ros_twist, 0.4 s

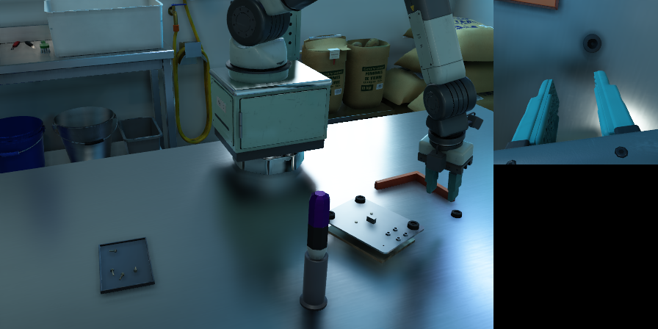R 411 237 831, -8 19 -98, 92 40 0, 38. Camera 1160 -483 1364, -84 30 -44, 34 94 -1

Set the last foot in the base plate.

twist: {linear: {x: 0.021, y: 0.087, z: -0.049}, angular: {x: -0.34, y: -0.21, z: 0.44}}
gripper: {position: 0.038}
